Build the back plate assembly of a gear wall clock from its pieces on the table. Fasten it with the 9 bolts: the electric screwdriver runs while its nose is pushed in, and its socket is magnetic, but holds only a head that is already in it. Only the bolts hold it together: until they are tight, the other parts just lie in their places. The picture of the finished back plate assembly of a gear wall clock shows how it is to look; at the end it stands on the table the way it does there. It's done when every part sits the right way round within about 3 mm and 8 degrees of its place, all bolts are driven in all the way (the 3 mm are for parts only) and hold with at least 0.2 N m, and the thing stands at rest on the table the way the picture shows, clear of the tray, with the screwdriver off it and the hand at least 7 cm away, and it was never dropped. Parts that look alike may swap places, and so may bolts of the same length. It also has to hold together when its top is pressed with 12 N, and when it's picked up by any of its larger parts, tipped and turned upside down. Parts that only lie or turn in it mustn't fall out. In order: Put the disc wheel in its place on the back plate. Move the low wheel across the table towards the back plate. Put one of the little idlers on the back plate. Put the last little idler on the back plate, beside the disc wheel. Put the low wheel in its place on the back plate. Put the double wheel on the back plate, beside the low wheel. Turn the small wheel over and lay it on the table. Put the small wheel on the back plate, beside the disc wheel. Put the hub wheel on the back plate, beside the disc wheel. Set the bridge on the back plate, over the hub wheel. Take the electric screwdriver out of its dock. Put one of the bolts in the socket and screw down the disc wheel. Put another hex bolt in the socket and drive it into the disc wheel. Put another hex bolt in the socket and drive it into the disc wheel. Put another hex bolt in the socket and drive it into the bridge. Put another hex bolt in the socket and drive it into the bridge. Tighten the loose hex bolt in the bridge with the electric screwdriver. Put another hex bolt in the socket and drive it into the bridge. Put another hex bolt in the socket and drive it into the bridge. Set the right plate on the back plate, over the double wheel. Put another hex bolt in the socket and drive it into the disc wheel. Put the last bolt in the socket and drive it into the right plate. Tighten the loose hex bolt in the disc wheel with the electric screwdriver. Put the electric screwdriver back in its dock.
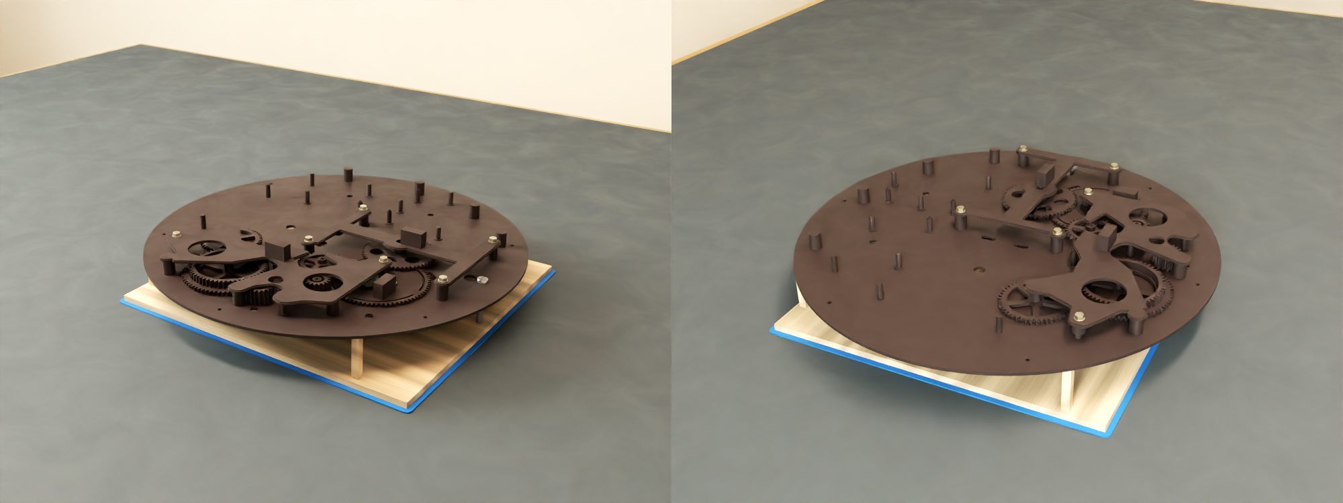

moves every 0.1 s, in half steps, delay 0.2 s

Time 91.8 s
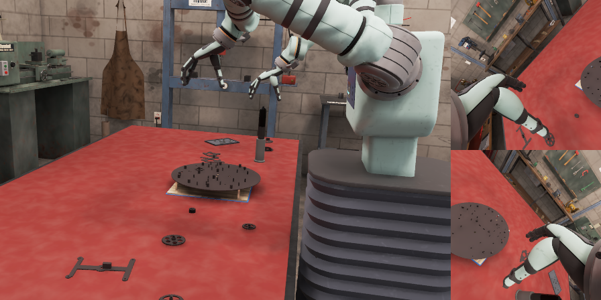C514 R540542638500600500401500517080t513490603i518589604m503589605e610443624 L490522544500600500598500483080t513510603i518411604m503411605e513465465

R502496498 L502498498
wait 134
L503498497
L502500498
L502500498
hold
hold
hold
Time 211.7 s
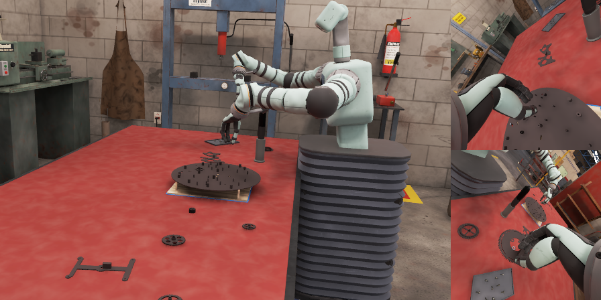C514 R521561770500600500491500400013t513525604i520551606m505552605e587541807 L511580629499600500566501425015t513474604i520447605m505447605e573532553

B500536500
B500542500
B500548500
B500554500
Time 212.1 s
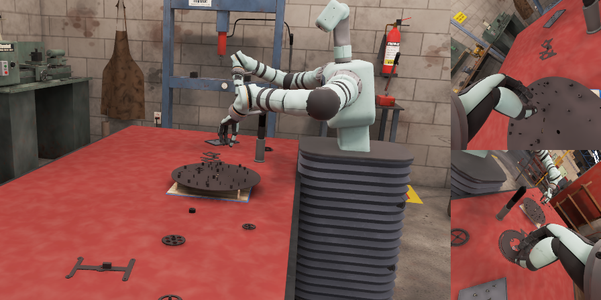C514 R519561756500600500491500400013t513525604i520551606m505552605e584541791 L508581614499600500566501425015t513474605i520447605m505447605e571532538

B501558500
B501562500
B500566500
B500568500
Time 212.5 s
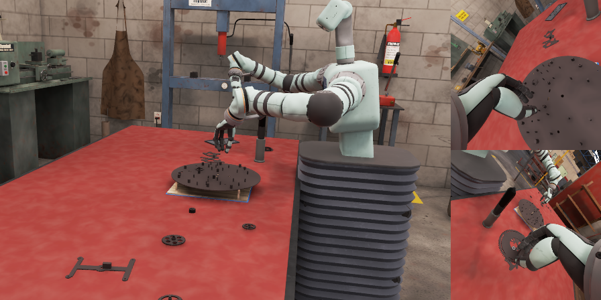C514 R515561732500600500491500400013t513525604i520551606m505552605e580541766 L505580590499600500566501425015t513474604i520447605m505447605e567532513

B500569500
B500570500
B500570500
B500568500
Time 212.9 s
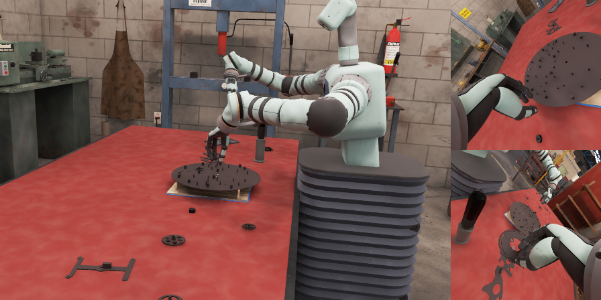C514 R510560701500600500491500400013t513525604i520551606m505552605e576541736 L500581560499600501566501425015t513474605i520447605m505447605e562532482

B500566500
R502498502 B501563500
B501558500
B500554500
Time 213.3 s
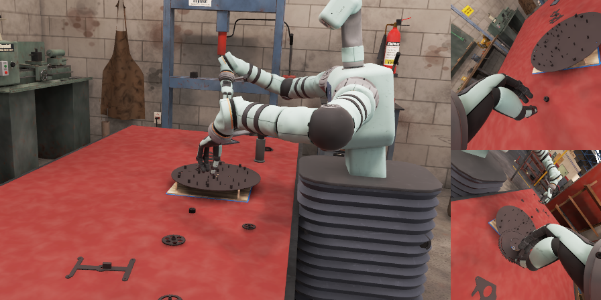C514 R506560671500600500491500400013t513525604i520551606m505552605e571541707 L495581530499600501566501425015t513474605i520447605m505447605e557532453

B500549500
B500543500
B500536500
B500529500
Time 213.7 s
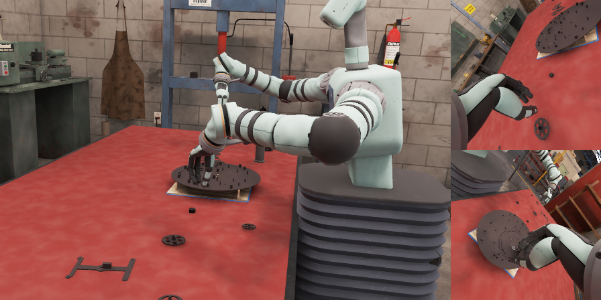C514 R502560648500600501491500400013t513525604i520551606m505552605e568541685 L491581507499600501566501425015t513474605i520447605m505447605e554532431

B500522500
B500514500
B500506500
hold
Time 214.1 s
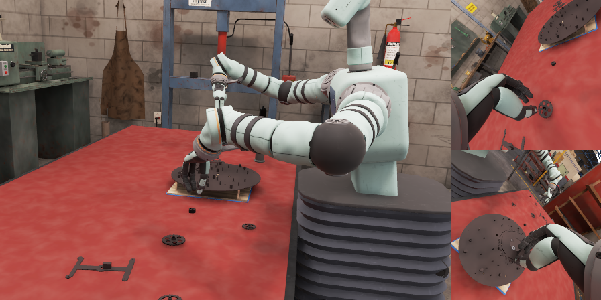C514 R500560637500600501491500400013t513525604i520551606m505552605e566541675 L489581495499600501566501425015t513474605i520447605m505447605e552533421

hold
hold
hold
hold
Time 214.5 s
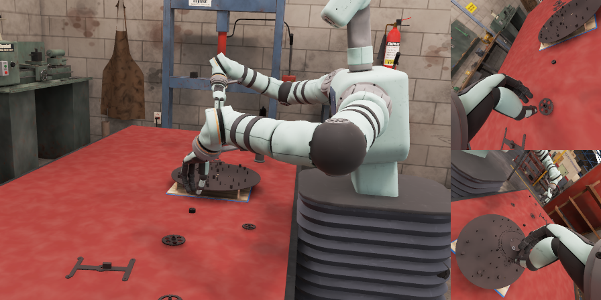C514 R500561637500600500491500400013t513525604i520551606m505552605e566541675 L489580495499600501566501425015t513474604i520447605m505447605e552532421

hold
hold
hold
hold
